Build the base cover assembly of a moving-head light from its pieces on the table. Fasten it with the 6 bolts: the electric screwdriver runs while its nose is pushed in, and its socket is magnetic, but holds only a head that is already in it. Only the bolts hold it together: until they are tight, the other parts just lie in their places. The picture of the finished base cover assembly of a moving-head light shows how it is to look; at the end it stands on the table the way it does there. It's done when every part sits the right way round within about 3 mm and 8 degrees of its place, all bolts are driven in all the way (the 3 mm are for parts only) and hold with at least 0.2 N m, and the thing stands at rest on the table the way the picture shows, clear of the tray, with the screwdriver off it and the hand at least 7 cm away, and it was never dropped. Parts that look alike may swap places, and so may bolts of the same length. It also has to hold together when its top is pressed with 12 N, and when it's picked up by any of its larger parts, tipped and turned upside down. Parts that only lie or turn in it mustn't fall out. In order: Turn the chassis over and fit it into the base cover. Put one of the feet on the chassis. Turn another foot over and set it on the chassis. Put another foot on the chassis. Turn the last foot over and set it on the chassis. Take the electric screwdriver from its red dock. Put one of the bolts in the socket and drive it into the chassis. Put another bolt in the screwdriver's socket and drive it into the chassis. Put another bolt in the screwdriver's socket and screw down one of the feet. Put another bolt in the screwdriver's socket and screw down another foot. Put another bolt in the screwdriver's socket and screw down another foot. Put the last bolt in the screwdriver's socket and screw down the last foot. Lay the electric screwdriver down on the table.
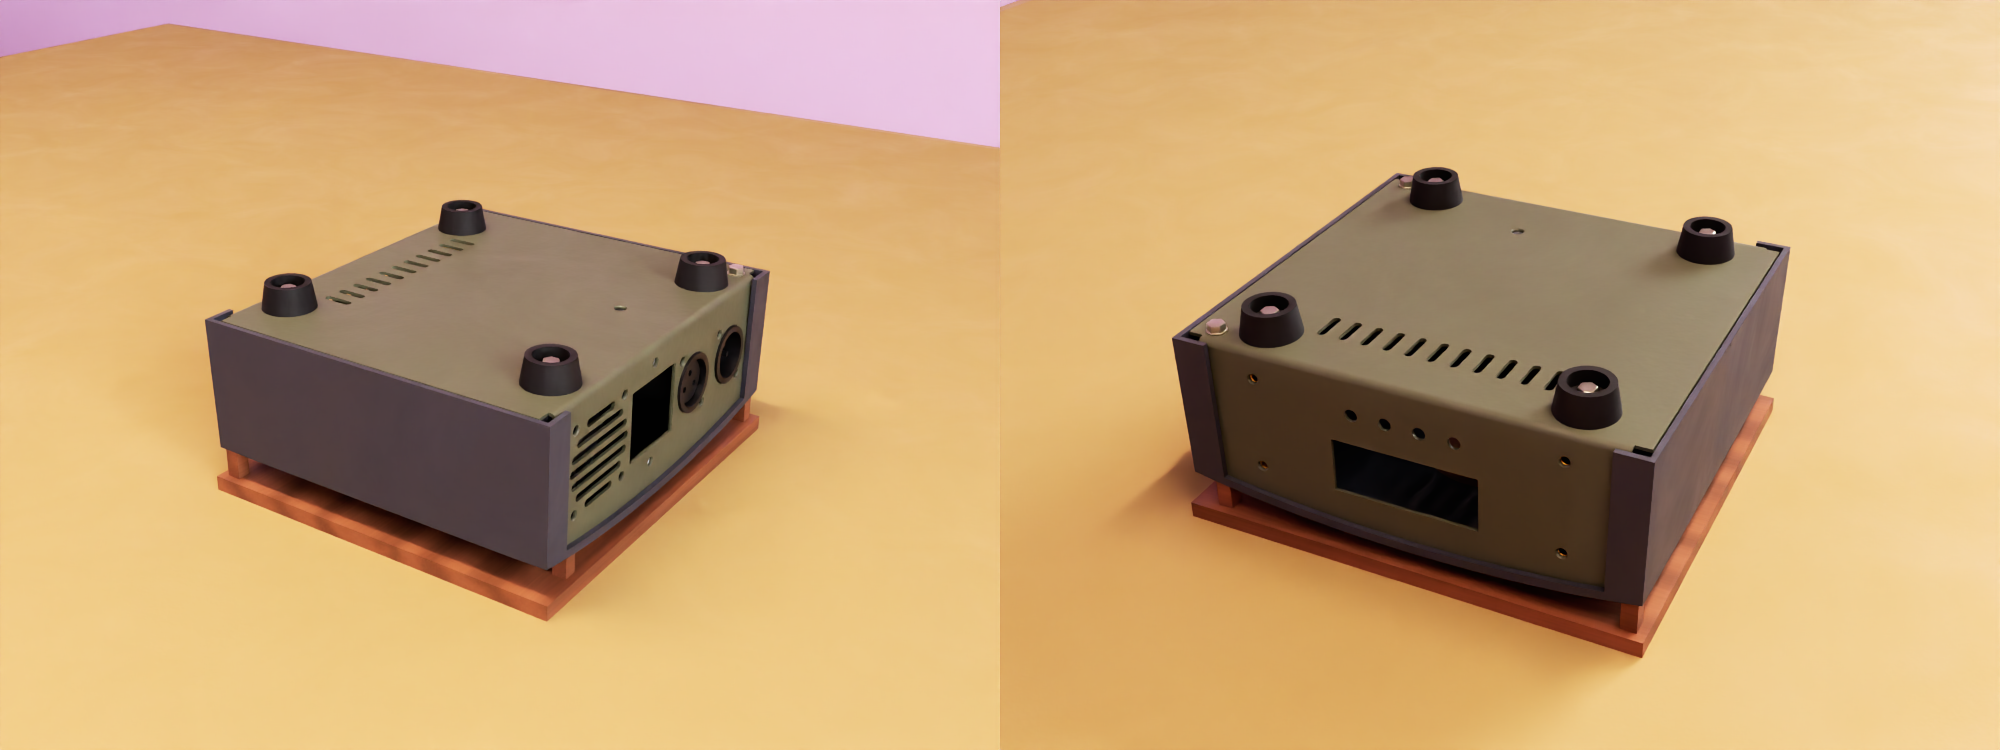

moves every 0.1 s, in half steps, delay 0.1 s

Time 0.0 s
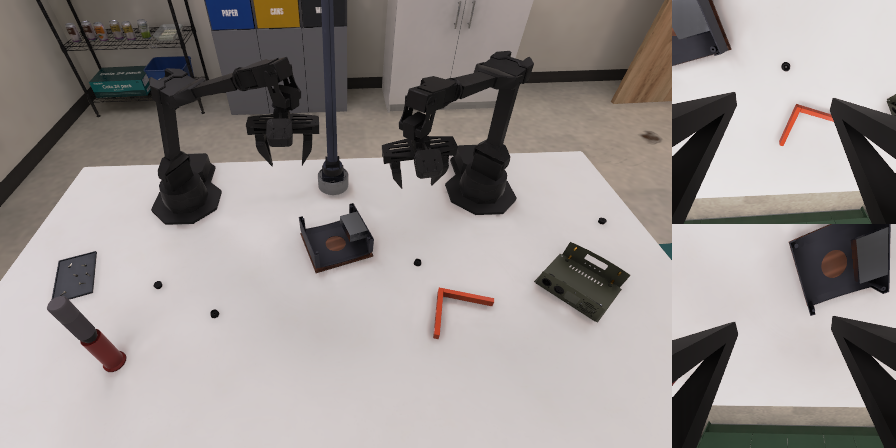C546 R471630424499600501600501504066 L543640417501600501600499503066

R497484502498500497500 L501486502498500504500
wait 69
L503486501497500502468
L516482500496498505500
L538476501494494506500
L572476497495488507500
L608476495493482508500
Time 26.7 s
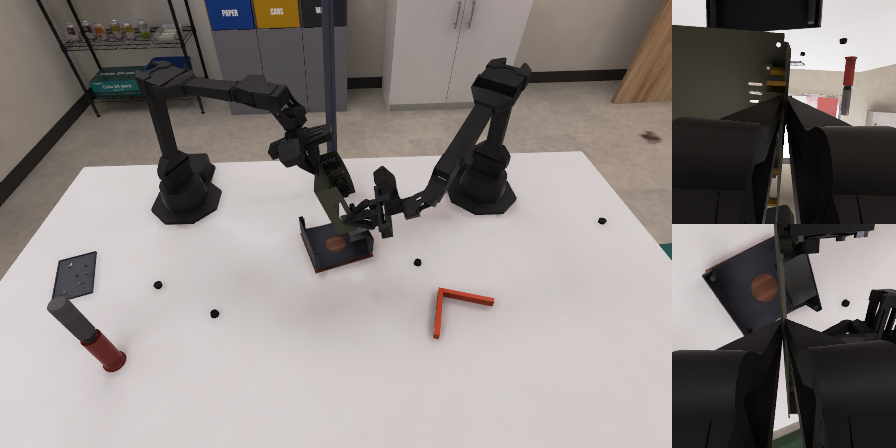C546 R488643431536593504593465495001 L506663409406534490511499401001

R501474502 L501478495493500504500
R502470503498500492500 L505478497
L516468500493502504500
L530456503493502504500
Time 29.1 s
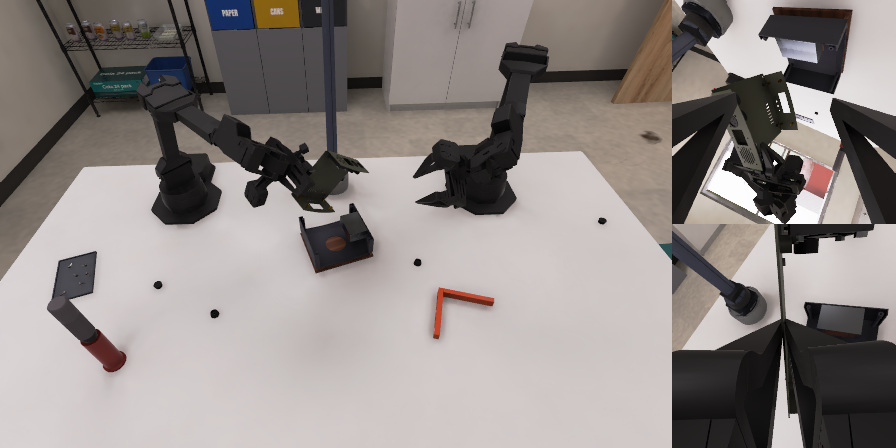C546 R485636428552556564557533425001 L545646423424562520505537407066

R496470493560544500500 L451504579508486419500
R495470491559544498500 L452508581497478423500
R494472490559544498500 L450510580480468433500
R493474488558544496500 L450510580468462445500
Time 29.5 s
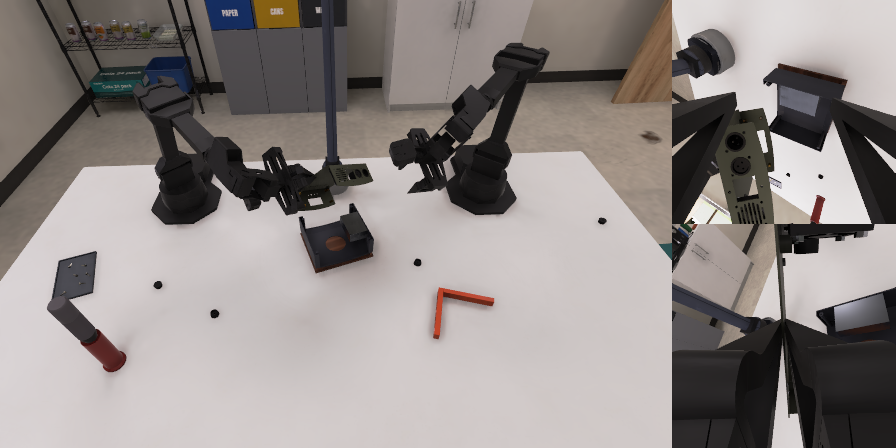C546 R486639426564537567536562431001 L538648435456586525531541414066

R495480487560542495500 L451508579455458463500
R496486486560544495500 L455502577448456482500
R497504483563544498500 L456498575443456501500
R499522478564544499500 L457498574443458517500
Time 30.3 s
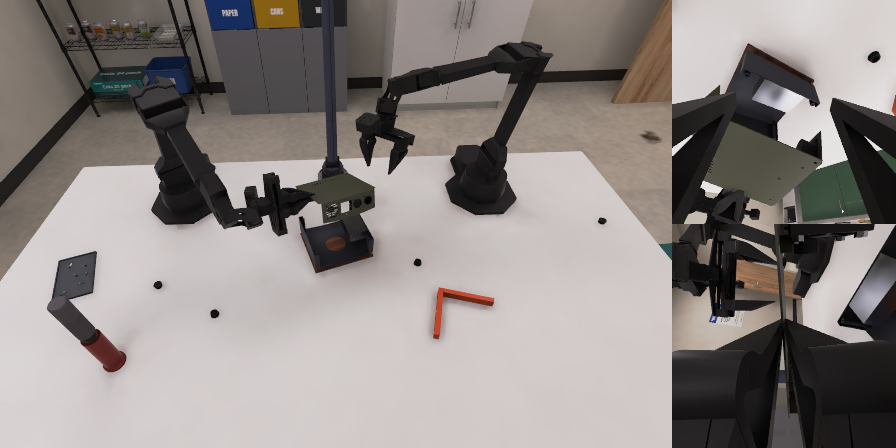C546 R485650421589502546509597479001 L524656457476592470578500437066

R499532482530524496500 L482486529485496530500
R500524488518514494500 L490482515491500519500
R503512494
R503502498
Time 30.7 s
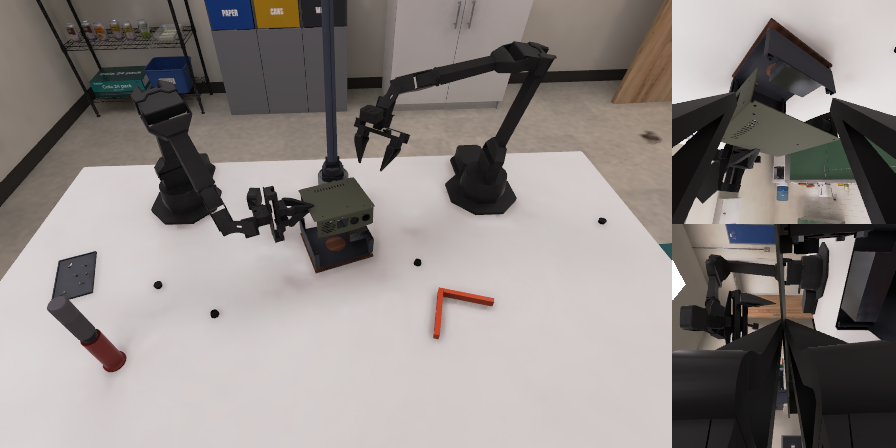C546 R484658418595495532506600498001 L520658462465584459581506442066

hold
hold
hold
R500484500
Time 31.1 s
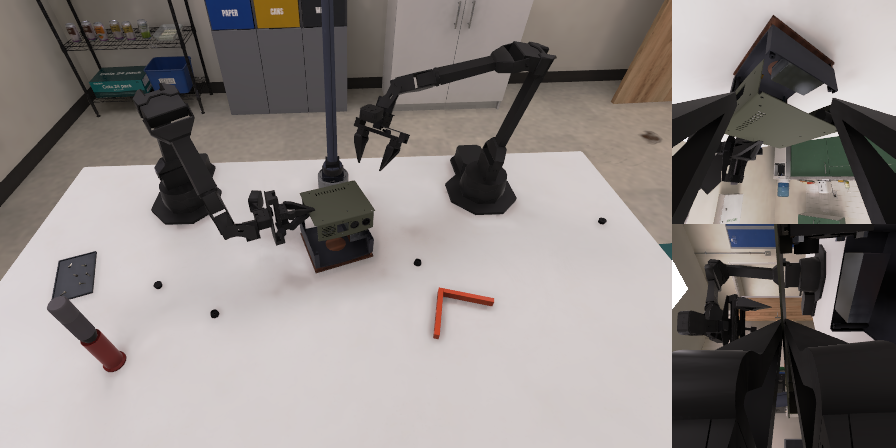C546 R485660418595494531506600500001 L520658463464583458581506441066

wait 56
R501480497
R502480492496502493500
R503482485493502492500
R501488478
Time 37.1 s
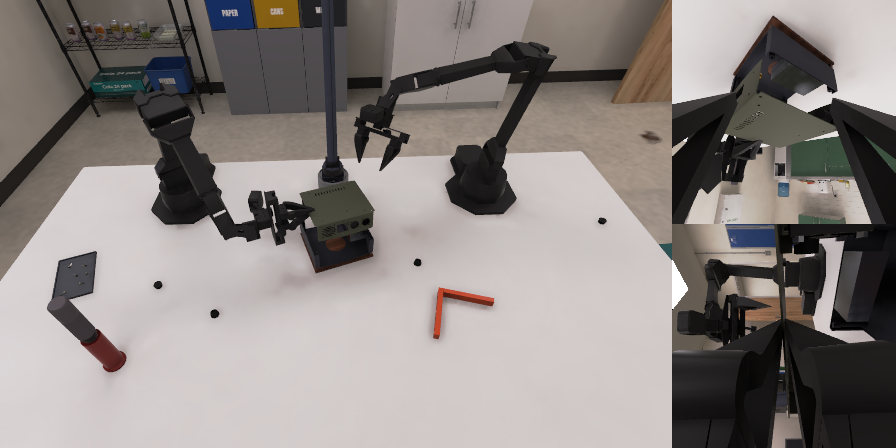C546 R485660418595494531506600500001 L520658463464583458581506441066

R501494474
R500496472
R499496475
R500492479
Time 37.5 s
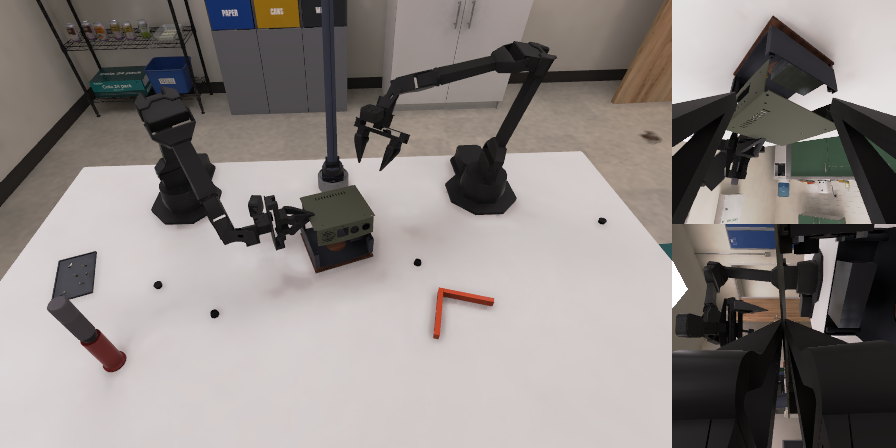C546 R485663415595494531506600499001 L520658463464583458581506441066

R500488484
hold
hold
hold
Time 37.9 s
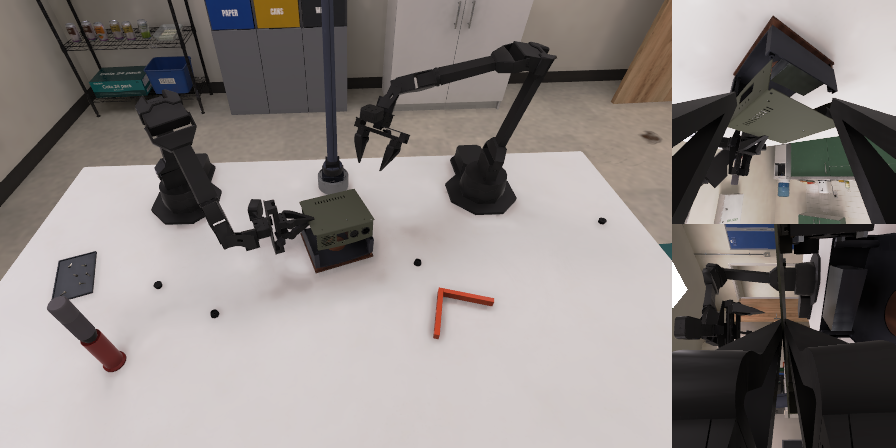C546 R484664414595494531506600499001 L520658463464583458581506441066

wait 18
R501480495
R500484496
R501488497499500494500
R499494498
R497500499501502495500
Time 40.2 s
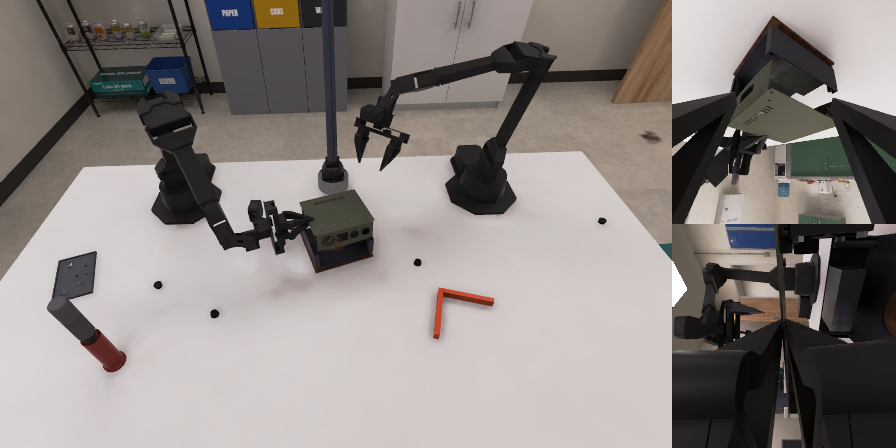C546 R484665414595494531507600499001 L520658463464583458581506441066

R497502499
R497500499
R498496501
R498492504
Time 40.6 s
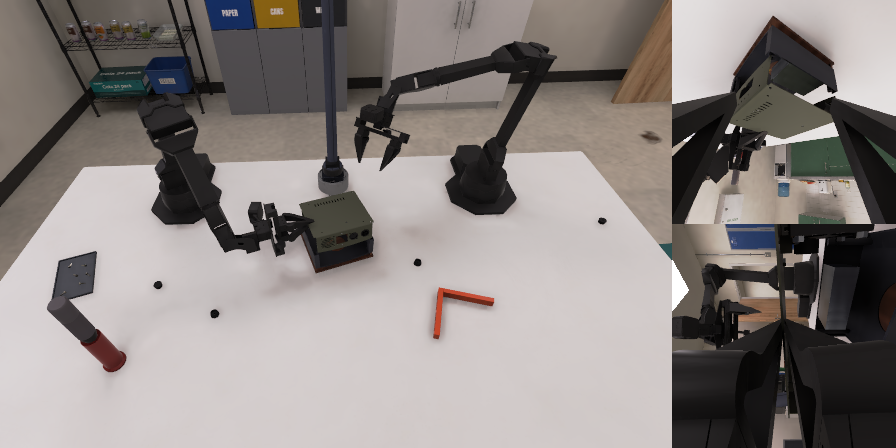C546 R484667414595494530507600500001 L520658463464583458581506441066

R499490505497500495500
R500490507
R500492507500498496500
R500494504502498496500
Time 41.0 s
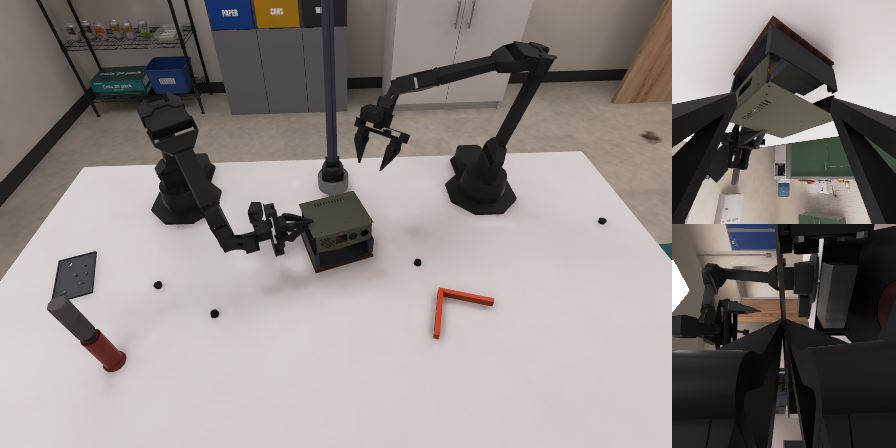C546 R484667415595493530507600500001 L520658463464583458581506441066

R503494498503498498500
R506496494503500498500
R507498492505500501500
R508502490504500502500
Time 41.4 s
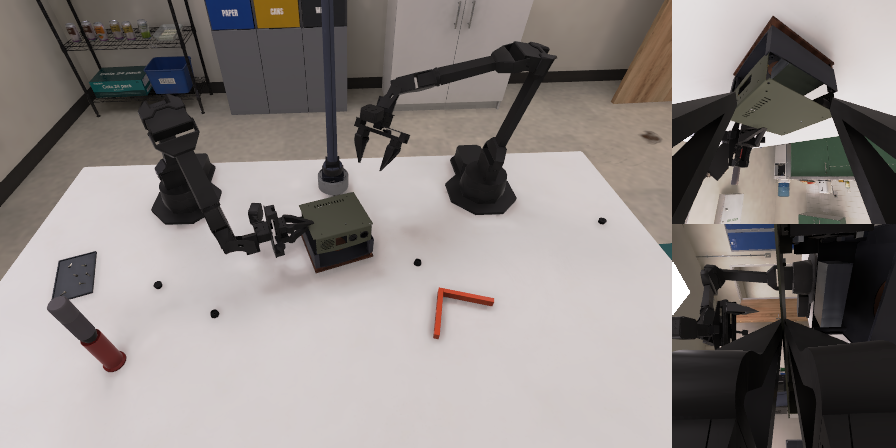C546 R484669414595494530506600502001 L520658463464583458581506441066

R508500490
hold
hold
hold
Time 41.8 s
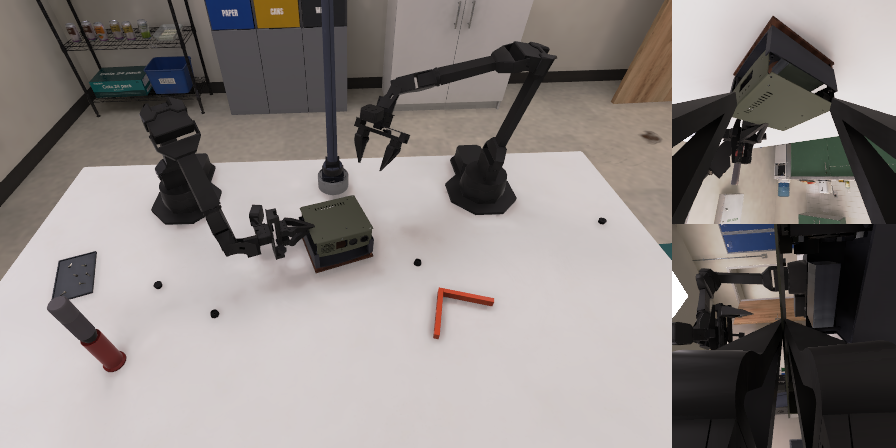C546 R484671414595495530503600504001 L520658463464583458581506441066

R505484493
hold
L500478500500500507500
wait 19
R504484495496500498500
R506486494496500500500
R507492496495500503500
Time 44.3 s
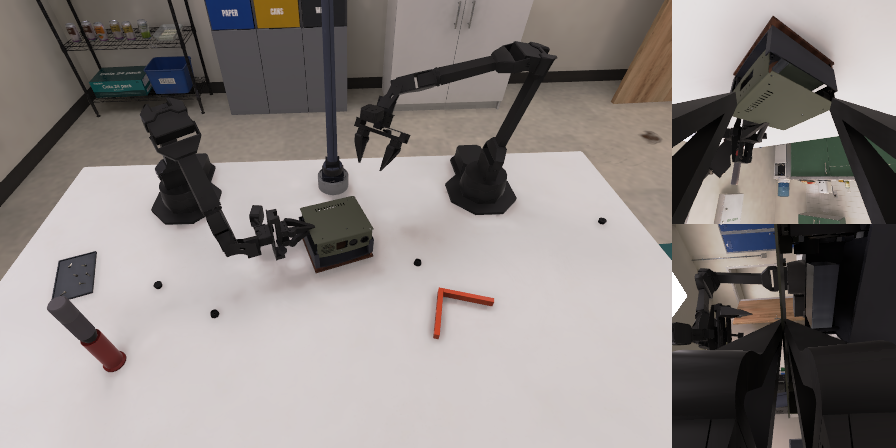C546 R484672414595496531503600504001 L520658463464583458581506441066

R506498494494502506500
R504500495494502506500
R501500495494502506500
R499490494493500504500
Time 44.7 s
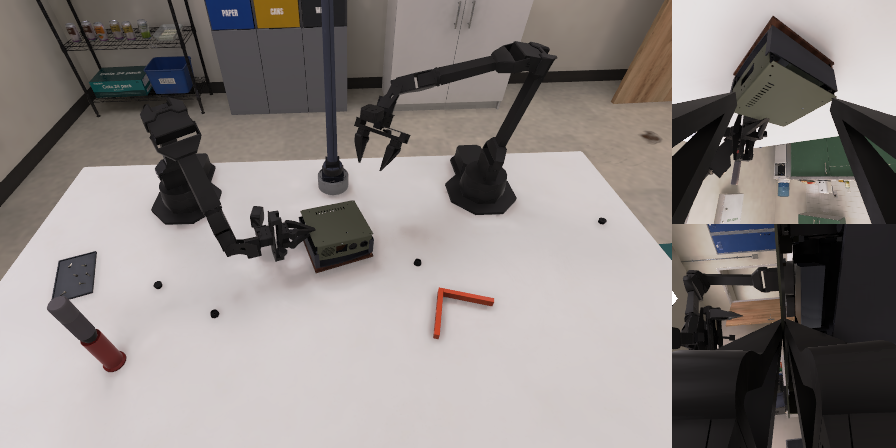C546 R485675414595501531497600503001 L520658463464583458581506441066

R497478495490500503514
R494470494491500501508
R493466492
R492460493
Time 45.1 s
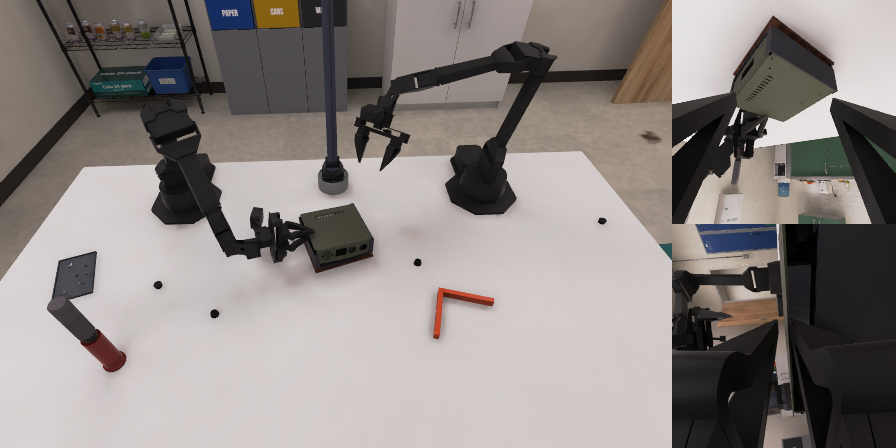C546 R484677414595506531493600502008 L520658463464583458581506441066

R486460492
R482460492
R478462490
R475460489
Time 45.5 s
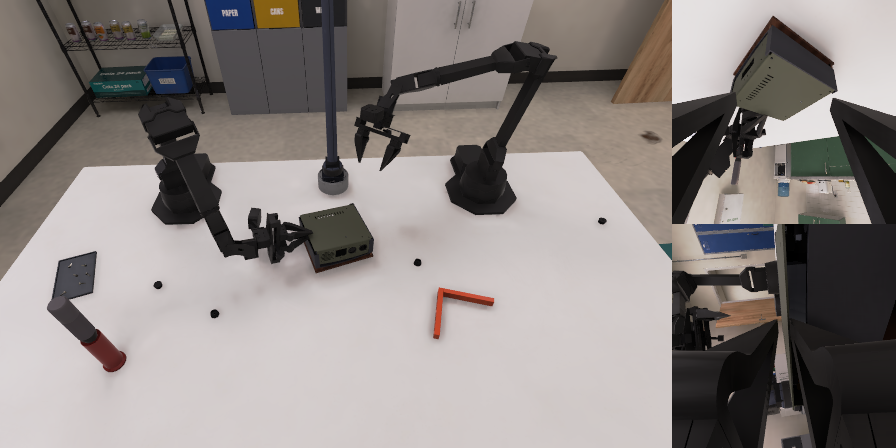C546 R482678414595507531492600502008 L520658463464583458581506441066

R475462489
R474462487
R473462486
R472464484
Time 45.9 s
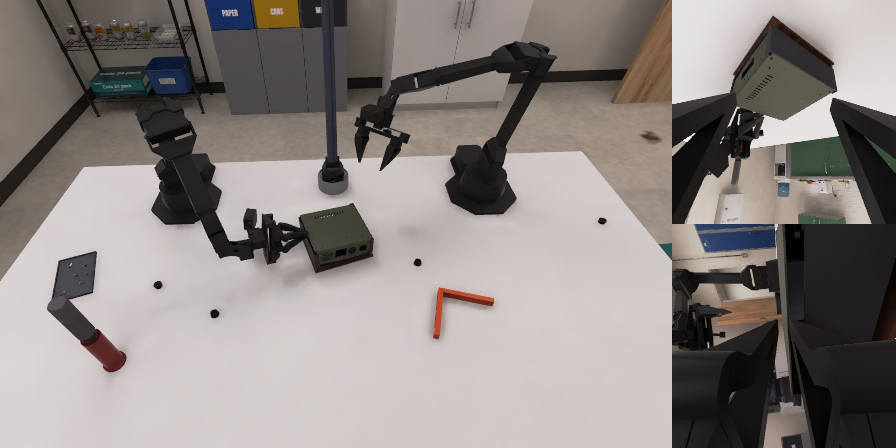C546 R479677413595506531493600502008 L520658463464583458581506441066

R476466486
R482466492
R488466495
hold
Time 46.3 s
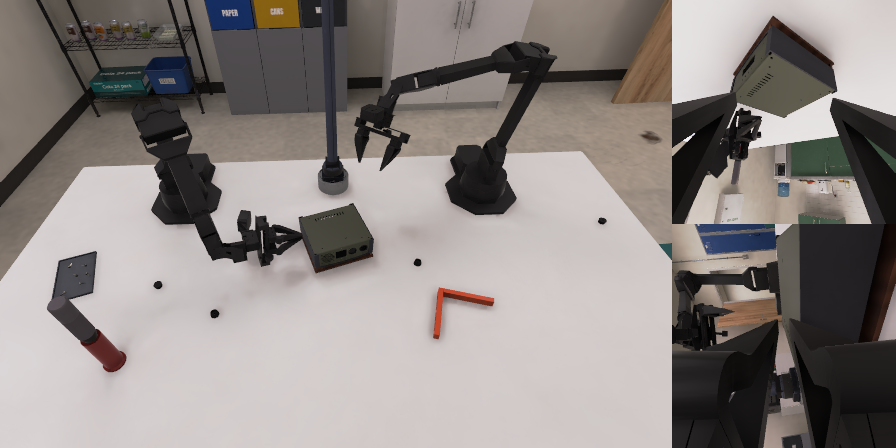C546 R476677411595506531493600502008 L520658463464583458581506441066

hold
hold
hold
hold
hold
hold
hold
hold
hold
hold
hold
R499468498
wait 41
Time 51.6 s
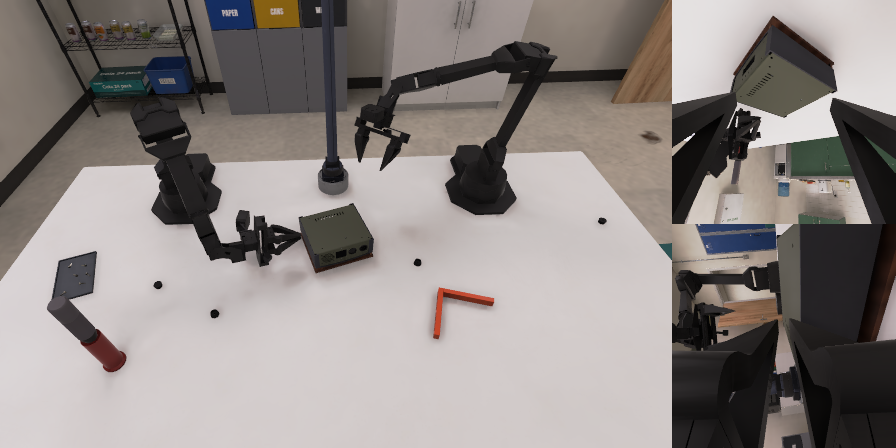C546 R475677411595506531493600502008 L520658463463583458581506441066

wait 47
R498468497 L506480494500498504474
R491460496 L525480483502496499500
R483448491487496498532 L550476466503492494500
R474434483475490501500 L583470447506490487500
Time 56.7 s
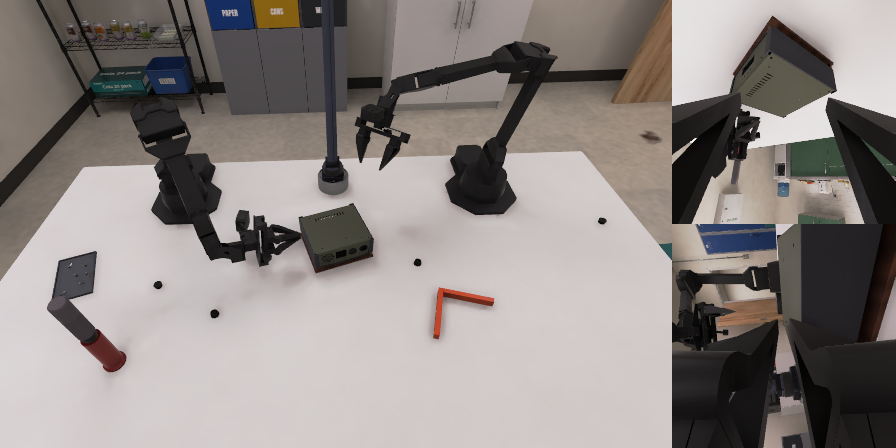C546 R475677411595506531493600502008 L521658462464584459581506441055

R465430476456482505500 L605466434509486483500
R459436466435474508500 L620466423512484484500
R455450463420466510500 L625470417514484485500
R452462461412460512500 L629476415516484488500
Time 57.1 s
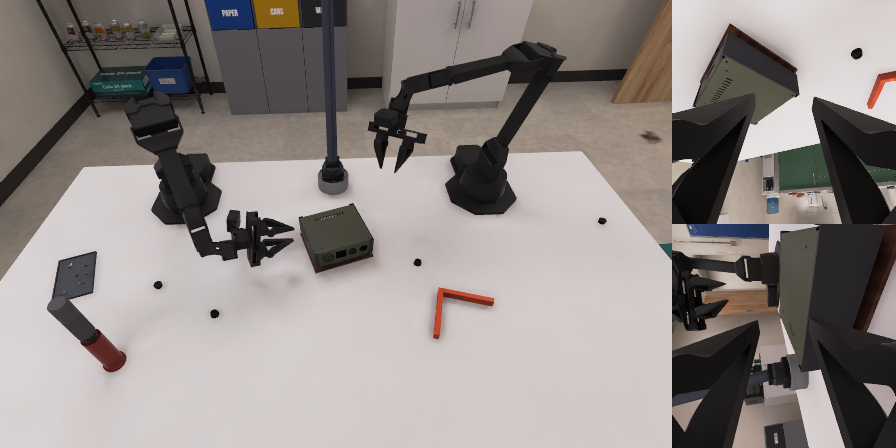C546 R470672409592515537489599487039 L533655454475588460584499446040

R451468459409454514500 L631482414517486493500
R450472458409452514500 L631488414516486495500
R449474456409450511500 L630494413514486501500
R450476455411448510500 L627498412512488505500
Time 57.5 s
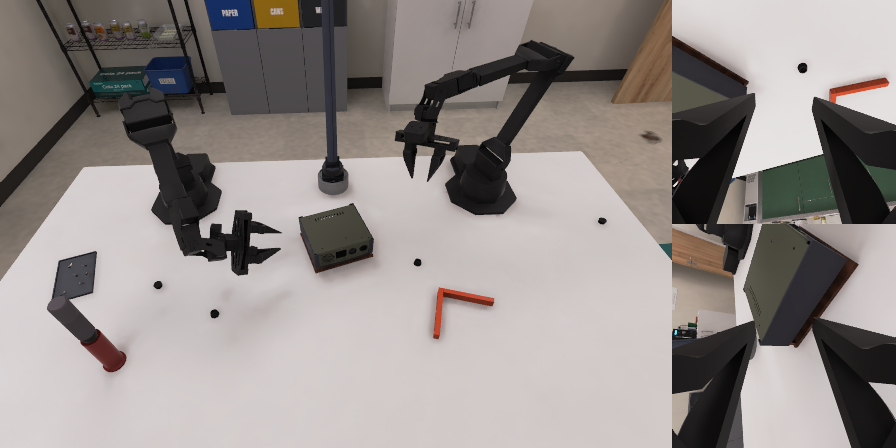C546 R463672403580540545490583445040 L552653441484593467587497450040

R449476453411446510500 L624502411510488508500
R451476452412444512500 L617506415504488511500
R453476451414442511500 L605508427503488512500
R455478450415440513500 L584508442
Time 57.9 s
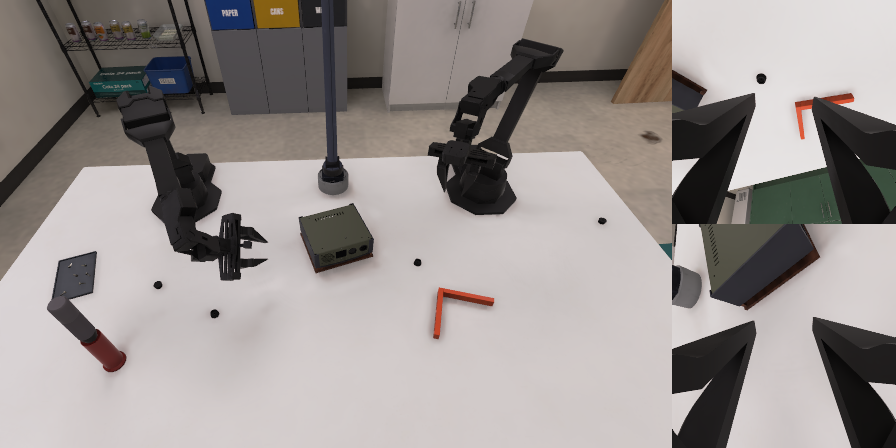C546 R455675397563564544506552415040 L571655427485595473589501454040

R455480450417438512500 L558504461
R455480450418438513500
R454482448420436514500 L515500489
R451486452424434517500
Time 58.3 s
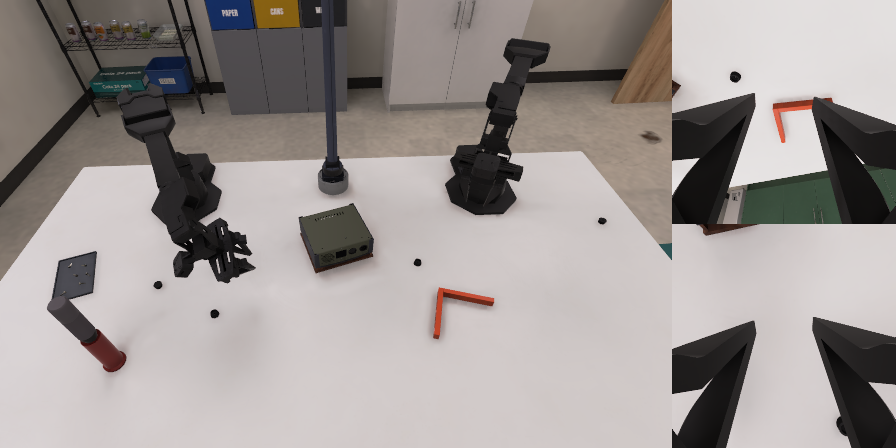C546 R447677391544584532534518408040 L582656420482595473590505457040

R451488452427432517500
R449490453430432520500
R448490451431432522500
R447490450432432526500
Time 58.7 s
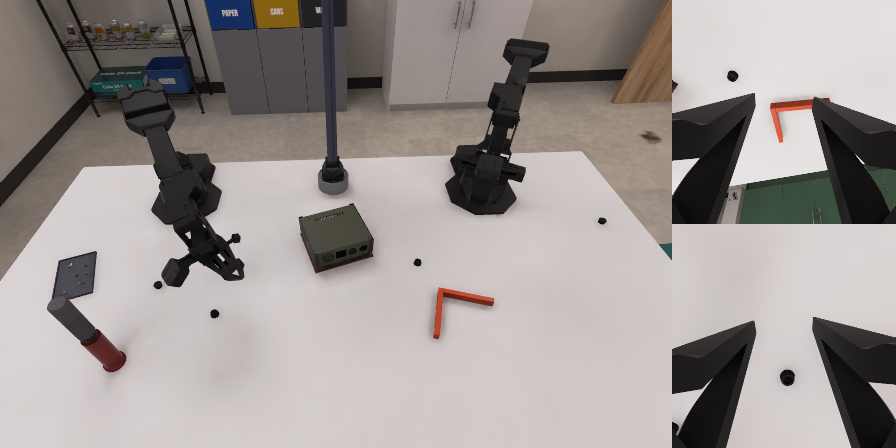C546 R440681384527596513565492424040 L583656419482595473591505458040

R448490447433430528500
R450490446436430528500
R454492448441432530500
R459496454447442529500
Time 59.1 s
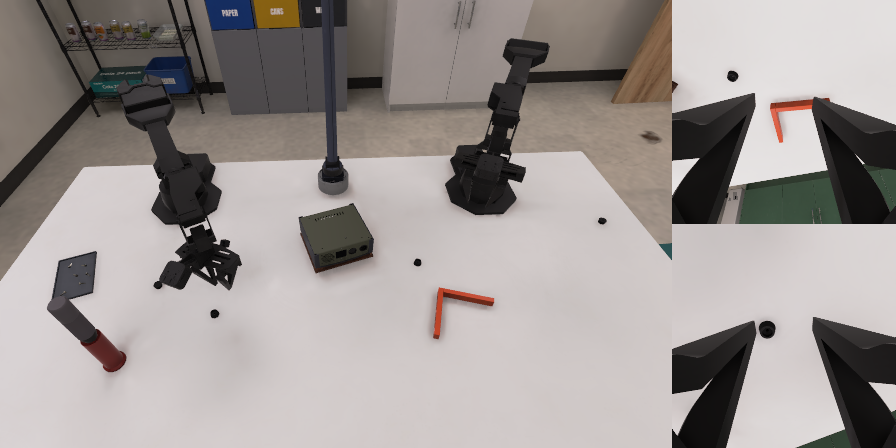C546 R431685377511599489590485458040 L583656419482595473591505458040

R470506464458454522500
R481520476472468516500
R490526487484482509500
R496520493
